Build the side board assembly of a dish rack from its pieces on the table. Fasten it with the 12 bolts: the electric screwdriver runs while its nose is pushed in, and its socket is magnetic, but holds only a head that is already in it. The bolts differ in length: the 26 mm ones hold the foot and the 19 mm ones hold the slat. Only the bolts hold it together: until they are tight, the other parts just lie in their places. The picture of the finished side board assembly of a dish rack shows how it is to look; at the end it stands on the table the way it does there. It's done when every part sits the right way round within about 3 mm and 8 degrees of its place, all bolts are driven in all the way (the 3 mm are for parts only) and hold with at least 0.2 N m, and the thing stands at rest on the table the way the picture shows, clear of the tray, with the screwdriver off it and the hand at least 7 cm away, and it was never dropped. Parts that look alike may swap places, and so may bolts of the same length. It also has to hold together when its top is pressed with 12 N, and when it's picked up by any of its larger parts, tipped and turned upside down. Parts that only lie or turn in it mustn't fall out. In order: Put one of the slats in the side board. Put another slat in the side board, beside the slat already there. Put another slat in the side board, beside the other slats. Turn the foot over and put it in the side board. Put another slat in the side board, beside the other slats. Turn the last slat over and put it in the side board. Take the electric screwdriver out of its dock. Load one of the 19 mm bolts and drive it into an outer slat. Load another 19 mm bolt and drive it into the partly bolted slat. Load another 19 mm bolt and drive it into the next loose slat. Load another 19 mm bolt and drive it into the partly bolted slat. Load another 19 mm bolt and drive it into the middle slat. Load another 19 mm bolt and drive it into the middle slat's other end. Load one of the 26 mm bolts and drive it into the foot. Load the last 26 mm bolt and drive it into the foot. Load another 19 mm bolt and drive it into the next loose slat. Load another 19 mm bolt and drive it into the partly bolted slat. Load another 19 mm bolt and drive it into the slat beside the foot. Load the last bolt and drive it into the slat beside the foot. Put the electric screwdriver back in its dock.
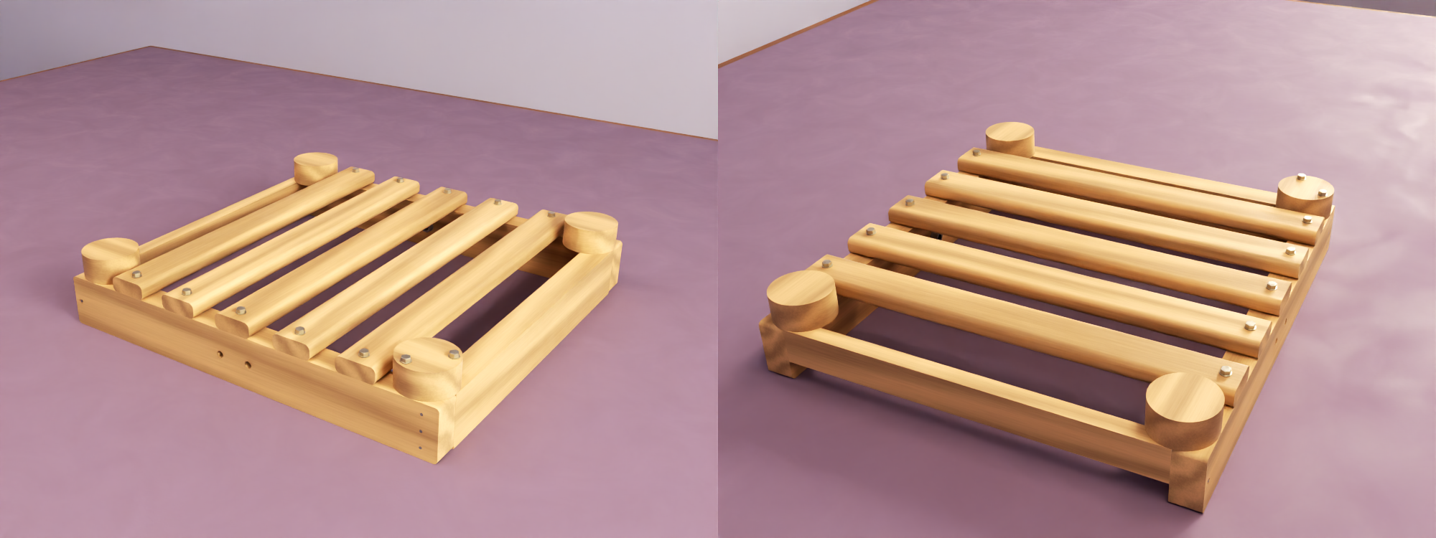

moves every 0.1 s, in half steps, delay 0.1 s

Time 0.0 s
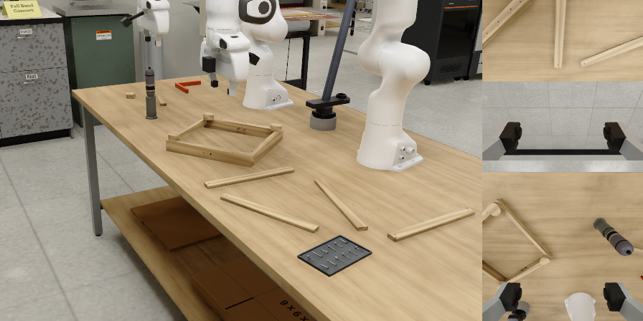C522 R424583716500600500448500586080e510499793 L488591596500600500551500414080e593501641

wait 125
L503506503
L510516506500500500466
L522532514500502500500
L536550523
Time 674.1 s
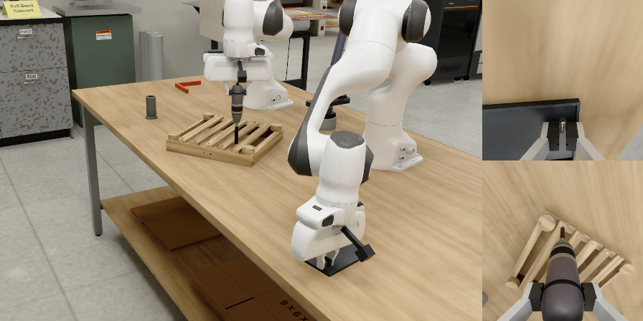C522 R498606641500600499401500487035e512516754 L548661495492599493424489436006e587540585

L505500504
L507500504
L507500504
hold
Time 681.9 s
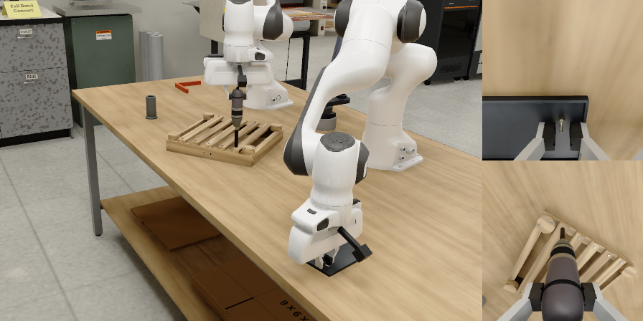C522 R498610641500600499401500487035e511517753 L548661497500600500423500436013e584541585

hold
R499510502
hold
hold
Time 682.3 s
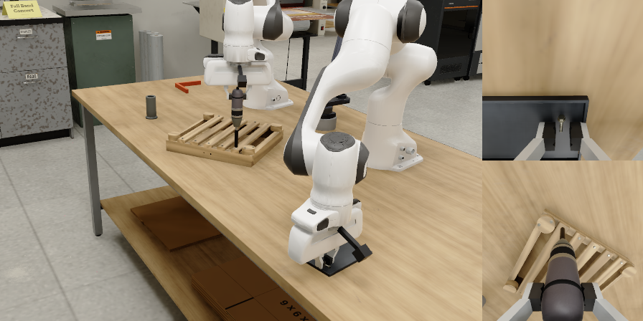C522 R498610641500600499401500487035e511517753 L548661497500600500423500436013e584541585

hold
R502510501
hold
hold
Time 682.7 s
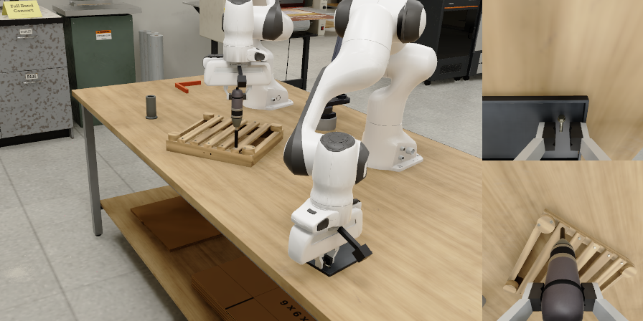C522 R498610641500600499401500487035e511517753 L548661497500600500423500436013e584541585

hold
hold
hold
hold
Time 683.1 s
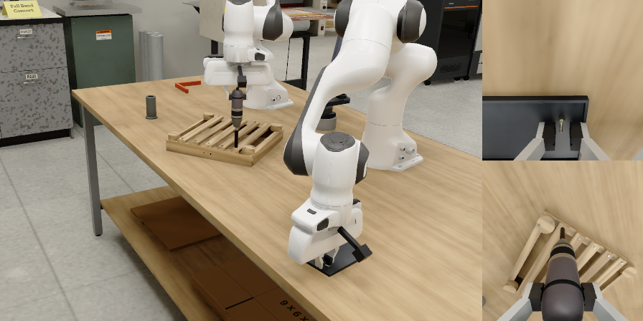C522 R498610641500600499401500487035e511517753 L548661497500600500423500436013e584541585

hold
hold
hold
hold
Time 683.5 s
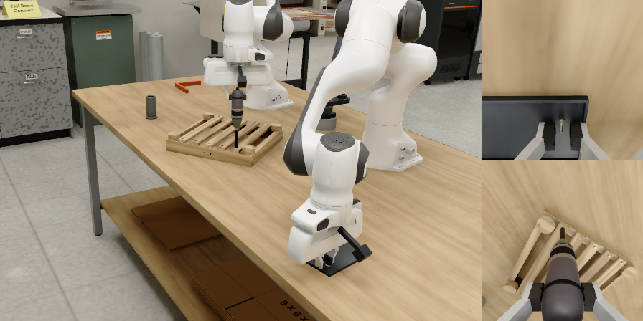C522 R498610641500600499401500487035e511517753 L548661497500600500423500436013e584541585

hold
hold
hold
hold
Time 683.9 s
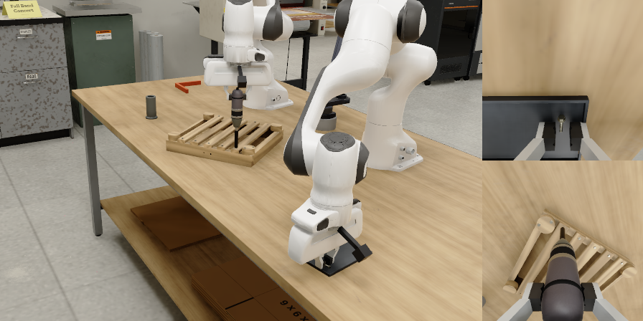C522 R498610641500600499401500487035e511517753 L548661497500600500423500436013e584541585

L500500500500500500493
hold
hold
hold
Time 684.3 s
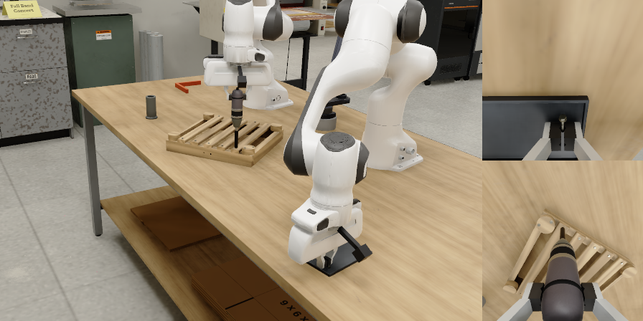C522 R498610641500600499401500487035e511517753 L548661497500600500423500436003e584541585

R500510500 L500500500500500500495
hold
hold
R500508503
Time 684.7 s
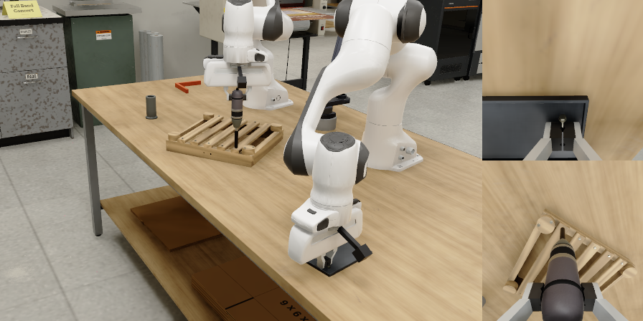C522 R498610641500600499401500487035e511517753 L548661497499600500423500436001e584541585

hold
hold
L500498500
L500490500
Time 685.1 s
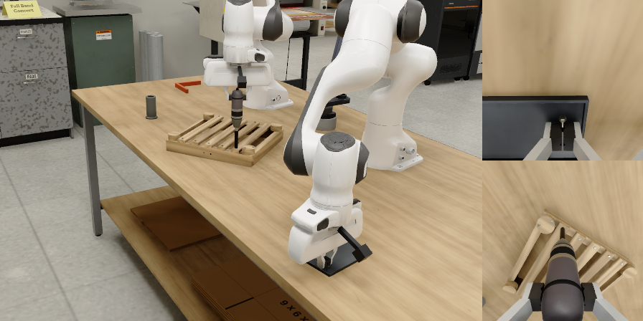C522 R498610641500600499401500487035e511517753 L548661497499600500423500436001e584541585

L498478509503494500500
L495466524509484502500
L488456545517470504500
L484452568526454507500e504454532
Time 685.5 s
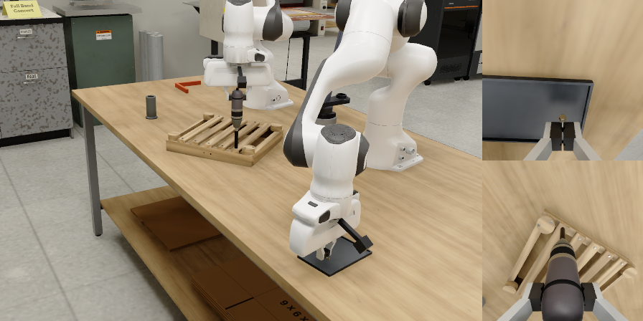C522 R498610641500600499401500487035e511517753 L547656501498600504429501430001e585538587

L478452587533442505500
R500510500 L476456598540436503500
L475460602545432500500
L474464607548432497500
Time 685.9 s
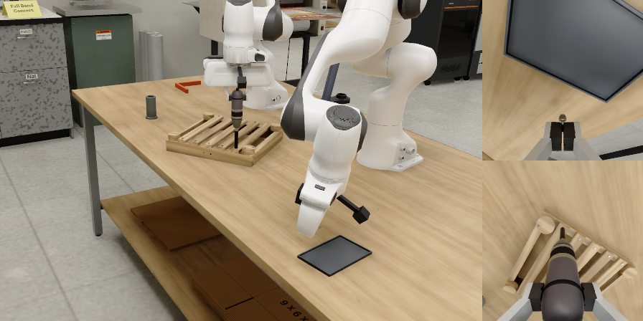C522 R498611641500600499401500487035e511517753 L543647519489596525465519408001e586528594

L469466609550432491500
L469470609553434488500
L472474608556438485500
L475476608558440479500
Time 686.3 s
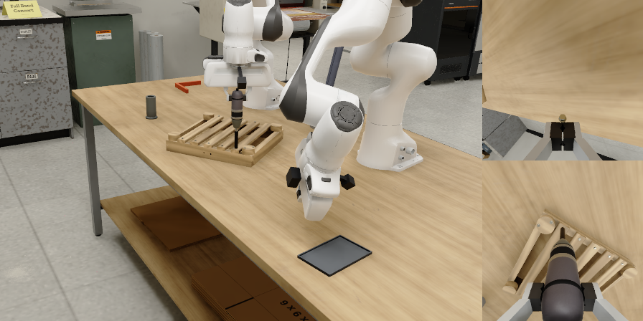C522 R498611641500600499401500487035e511517753 L537640541477584549513552416001e588521600

L474476610560444473500
L474476610562448471500
L475478611563452467500
R502508501 L472480611565454464500
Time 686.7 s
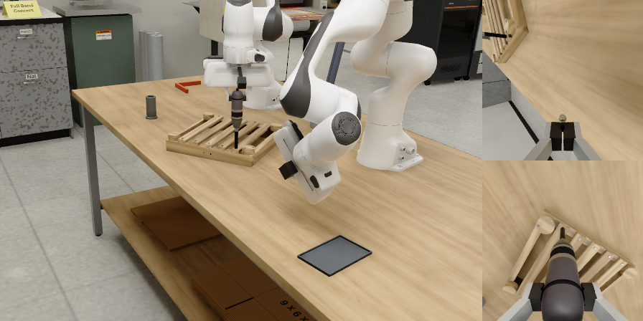C522 R498611641500600499401500487035e511517753 L531635567466561571557573464001e588517605

L471484613567460460500
L474488612569464457500
L474490612571470455500
R499510502 L474496610572476454500
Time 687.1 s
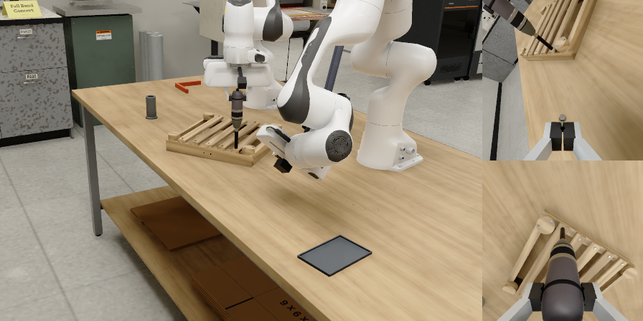C522 R498611641500600499401500487035e511517753 L525632590460535585582555516001e586517606

L472502608569482454500
L473506604565486456500
L475506592554490462500
L477506578543494471500
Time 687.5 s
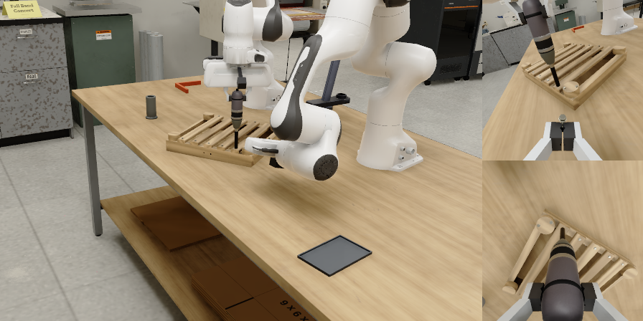C522 R498611641500600499401500487035e511517753 L520632612457508590590513542001e581522604

L483504557529498482500
L489504538
R502504501 L493502518503500497500
R502500501 L496500507
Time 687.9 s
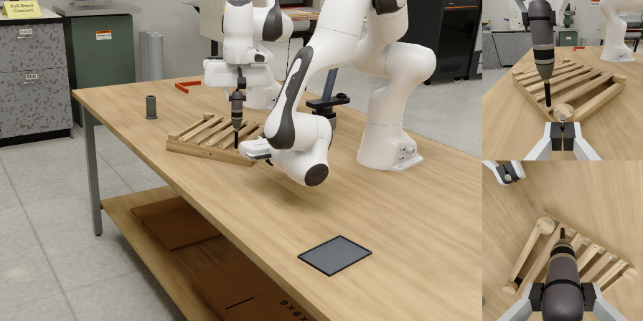C522 R498611641500600499401500487035e511517753 L517633620456500590590501544001e578524603

R502498501500498500500
R500500500500494500500 L500500500
R500496500500492500500
R500488500
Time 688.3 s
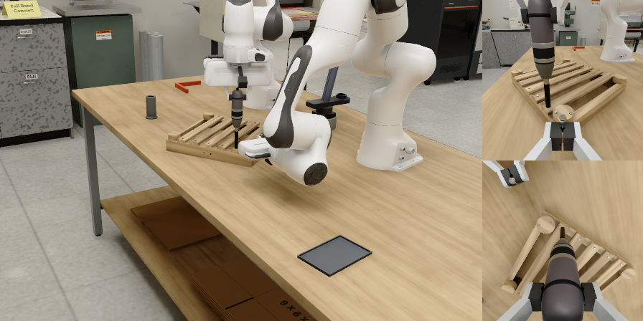C522 R498610641500600499401500484035e511517753 L517633621456500590590500544001e578524604

R500482500
R500478500
hold
R500494500
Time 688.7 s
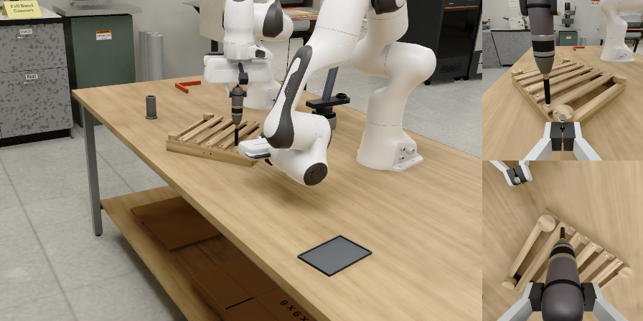C522 R498608641500600499401500483035e511516754 L517633621456500590590500544001e578524604

hold
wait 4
R500494500
R500488500
R503478497500494500500
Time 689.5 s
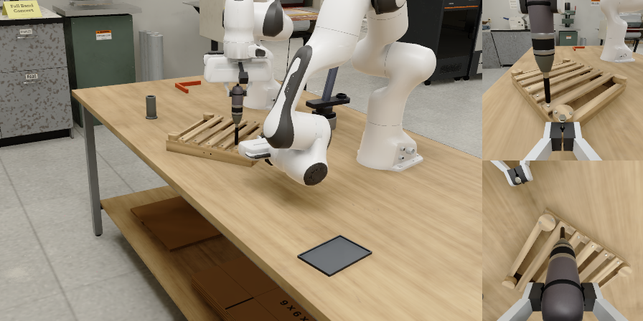C522 R499607641500600499401500483035e511516754 L517633621456500590590500544001e578524604

R508468491500486500500
R514458483500476500500
R522454477500464500500
R532452469500452500500
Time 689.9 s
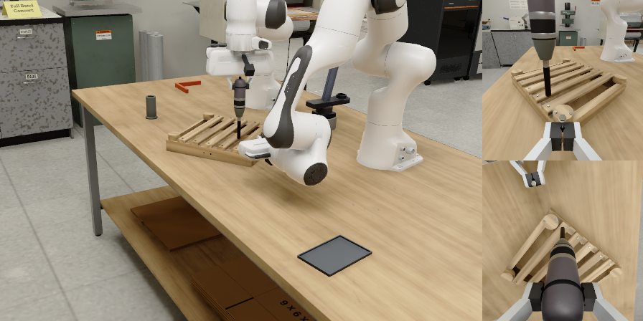C522 R501600639500600499405500470035e512516754 L517633621456500590590500544001e578524604

R539454465500442500500
R540454463500438500500
R538454462500438500500
R537456463500442500500
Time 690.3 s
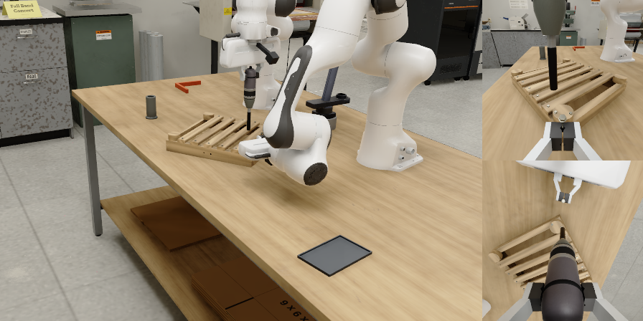C522 R508591631501600500426500433035e512519751 L517633621456500590590500544001e578524604

R532464467500448500500
R525478474498458499500
R520488480498470499500
R513498488500482500500
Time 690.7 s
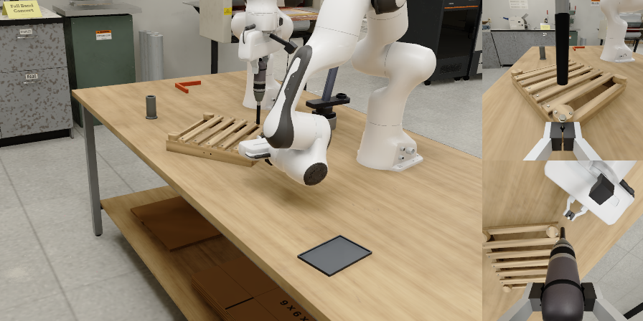C522 R515584625501600500456500410035e513525745 L517633621456500590590500544001e578524604

R505504494500492500500
hold
hold
hold
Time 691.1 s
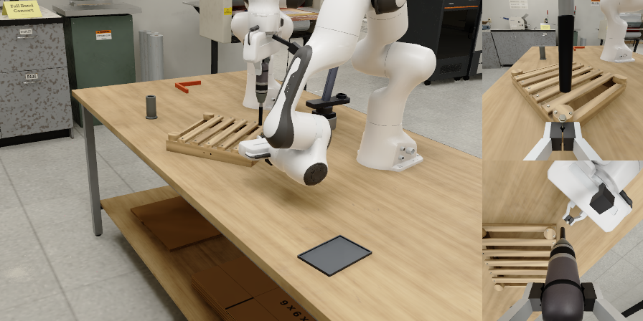C522 R516585624501600500459500409035e513526744 L517633621456500590590500544001e578524604

R500498500
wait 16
R502504494
R505508488
R505514485
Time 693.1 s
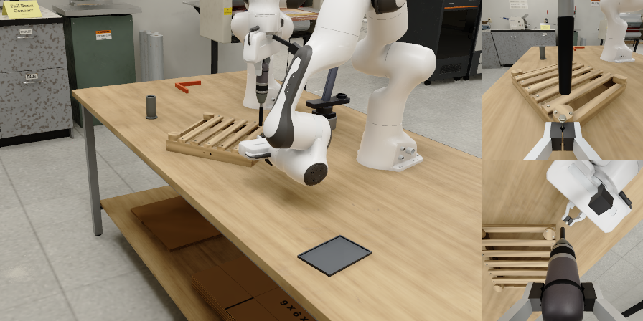C522 R516586623501600500459501409035e513527743 L517633621456500590590500544001e578524604

R503512484
R502510489
R501506496
hold
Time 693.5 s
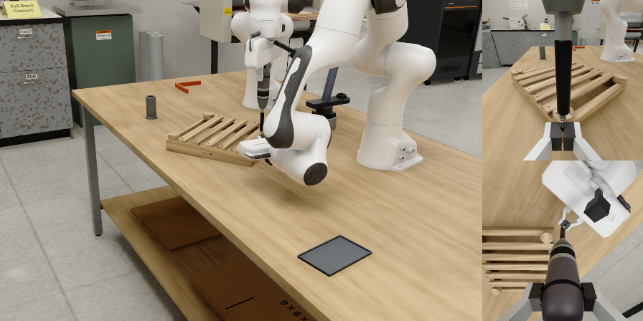C522 R517588620501600500459501409035e513530741 L517633621456500590590500544001e578524604

R500502500
R500502500
R500504500
R500502500
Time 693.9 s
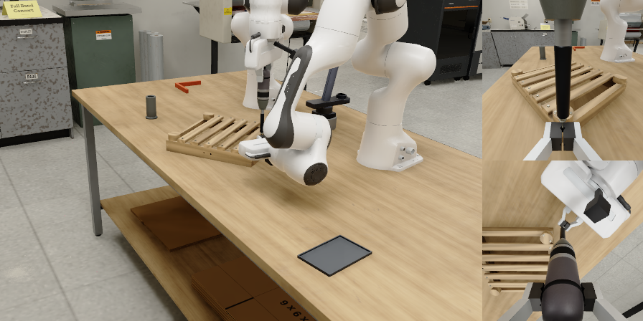C522 R517589620501600500459500409035e513530741 L517633621456500590590500544001e578524604

R500502500 L500498500
R500504500
R500506500
R500510500
R500514500
R500516500
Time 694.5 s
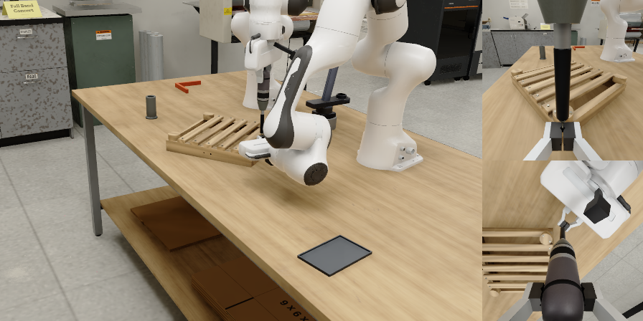C522 R517590620501600499459500409035e513530741 L517633621456500590590500544001e578524604

R498514499
R500512500
R500508500
R500502500
